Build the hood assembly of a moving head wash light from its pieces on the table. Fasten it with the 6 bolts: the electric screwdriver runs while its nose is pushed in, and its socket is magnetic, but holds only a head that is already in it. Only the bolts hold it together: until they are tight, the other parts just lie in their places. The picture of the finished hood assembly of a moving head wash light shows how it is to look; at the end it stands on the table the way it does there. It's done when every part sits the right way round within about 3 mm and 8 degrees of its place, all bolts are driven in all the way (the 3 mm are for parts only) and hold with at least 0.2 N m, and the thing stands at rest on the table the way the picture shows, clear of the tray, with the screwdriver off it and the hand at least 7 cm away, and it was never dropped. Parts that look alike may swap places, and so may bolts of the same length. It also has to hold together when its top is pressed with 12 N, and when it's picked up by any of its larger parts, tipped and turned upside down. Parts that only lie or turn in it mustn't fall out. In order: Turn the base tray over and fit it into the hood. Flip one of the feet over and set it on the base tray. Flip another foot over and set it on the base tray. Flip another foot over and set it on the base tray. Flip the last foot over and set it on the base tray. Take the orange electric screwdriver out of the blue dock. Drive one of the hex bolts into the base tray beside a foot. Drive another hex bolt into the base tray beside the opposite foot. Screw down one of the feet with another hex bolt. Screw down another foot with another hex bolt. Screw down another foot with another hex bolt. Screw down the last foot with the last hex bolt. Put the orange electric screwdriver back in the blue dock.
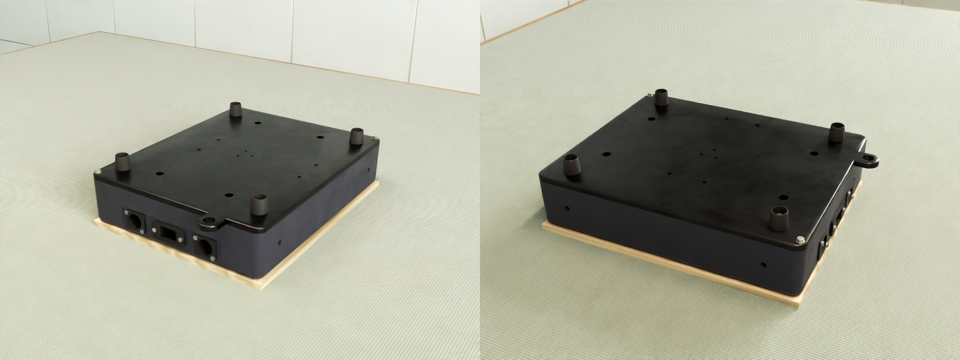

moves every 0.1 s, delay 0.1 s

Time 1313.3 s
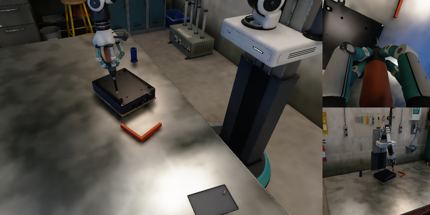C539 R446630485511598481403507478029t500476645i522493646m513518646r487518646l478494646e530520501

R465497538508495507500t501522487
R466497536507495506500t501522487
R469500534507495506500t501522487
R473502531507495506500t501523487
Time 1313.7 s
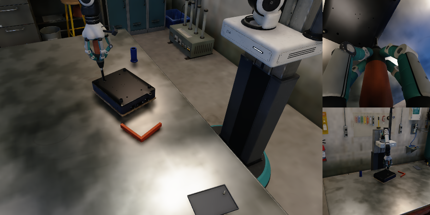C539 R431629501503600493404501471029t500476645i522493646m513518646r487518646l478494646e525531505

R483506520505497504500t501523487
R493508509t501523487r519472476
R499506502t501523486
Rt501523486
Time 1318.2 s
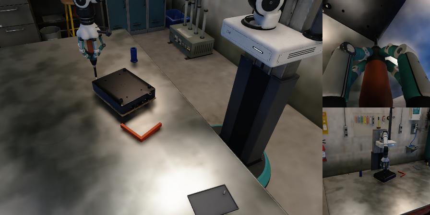C539 R422632510498600500406498466029t500476645i522493646m513518646r487518646l478493646e521541507

Rt501524485
Rt501524485
Rt501524485
Rt501524485i473508483
Rt501524485
Rt501524485
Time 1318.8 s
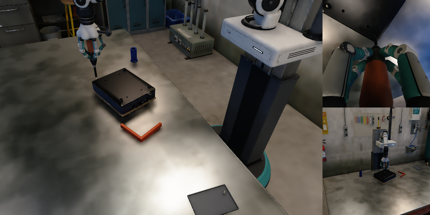C539 R422632510498600500406498466029t500476645i522493646m513518646r487518646l478493646e521541507

Rt501524485
Rt501524485
Rt501524485
Rt501524485
Rt501524485i473507483
Rt501524485
Rt501524485
Rt501524485
Rt501524485
Rt501524485
Rt501524485
Rt501524485
Rt501524485
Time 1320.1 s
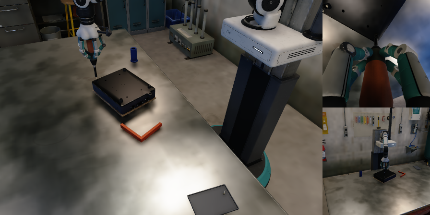C539 R422632510498600500406498466029t500476645i522493646m513518646r487518646l478493646e521541507

Rt501524485
Rt501524485
Rt501524485
Rt501524485
Rt501524485m484476482
Rt501524485l530506481
Rt501524485r518474479
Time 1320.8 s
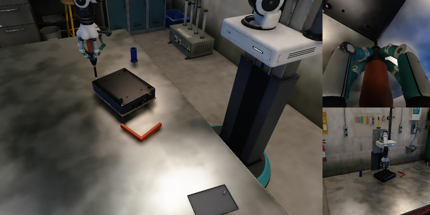C539 R422632510498600500406498466029t500476645i522493646m513518646r487518646l478493646e521541507

Rt501524485
Rt501524485i473508483
Rt501524485
Rt501524485
Rt501524485
Rt501524485
Rt501524485
Rt501524485
Rt501524485
Rt501524485
Rt501524485
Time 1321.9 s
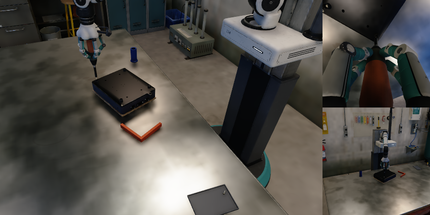C539 R422632510498600500406498466029t500476645i522493646m513518646r487518646l478493646e521541507

Rt501524485
Rt501524485
Rt501524485
Rt501524485
Rt501524485
Rt501524485
Rt501524485
Rt501524485
Rt501524485
Rt501524485m483477483
Rt501524485
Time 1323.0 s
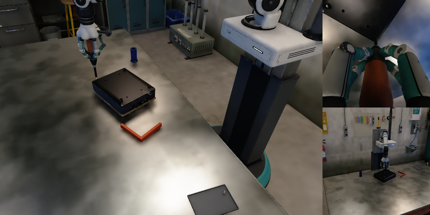C539 R422632510498600500406498466029t500476645i522493646m513518646r487518646l478493646e521541507

Rt501524485
Rt501524485
Rt501524485
Rt501524485
Rt501524485
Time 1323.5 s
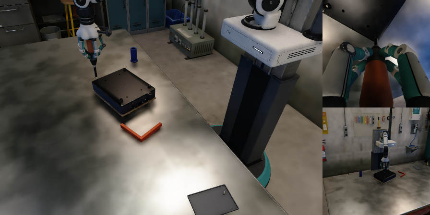C539 R422632510498600500406498466029t500476645i522493646m513518646r487518646l478493646e521541507

Rt501524485
Rt501524485
Rt501524485
Rt501524485
Rt501524485
Rt501524485
Rt501524485
Rt501524485
Rt501524485
Rt501524485
Rt501524485
Rt501524485
Rt501524485
Rt501524485
Rt501524485r518474480
Rt501524485m484476483
Rt501524485
Rt501524484i472507482m484476482
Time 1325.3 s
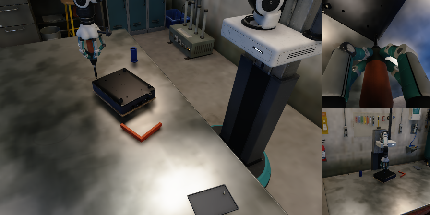C539 R422632510498600500406498466029t500476645i522493646m513518646r487518646l478493646e521541507

Rt501524484
Rt501524484r518474479
Rt501524485
Rt501524485
